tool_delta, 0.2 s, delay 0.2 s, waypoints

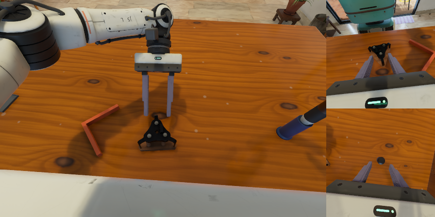R 398 241 175, 3 97 26, 99 0 -11, 66. L -17 378 234, -3 67 -75, -100 0 3, 56. Base. Head 4 57. Camera 454, 0 84 55, 100 0 0

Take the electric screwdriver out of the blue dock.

R501500504500500501493 L498500504500499500500 B500500500 E500498
